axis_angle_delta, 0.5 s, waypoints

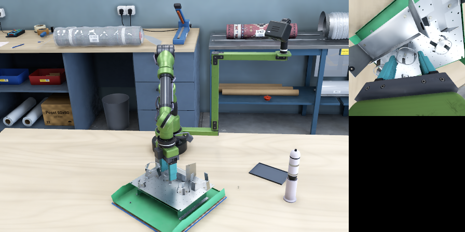R 379 50 113, -1 0 -100, 81 58 -1, 58. Camera 1553 246 907, -90 -13 -42, -12 99 -4

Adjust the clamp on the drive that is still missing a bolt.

position: 0.1 0.2 -0.2; rotation: -0.19 0.18 0.96 16.3
